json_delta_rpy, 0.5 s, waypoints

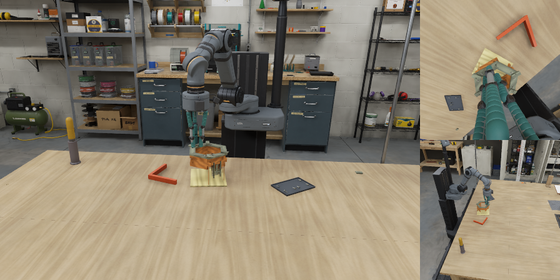R 538 -191 178, 0 0 -100, -18 -98 0, 19. Base. Camera 1678 -31 595, -94 -9 -33, -10 100 0

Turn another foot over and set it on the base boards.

{"arm": {"position": {"x": -5.9, "y": -32.9, "z": -25.0}, "rotation": {"roll": 0.0, "pitch": -0.1, "yaw": -11.1}, "grip": 0.11}, "base": {"forward": 0.0, "left": -0.7, "turn_left": 0.0}}
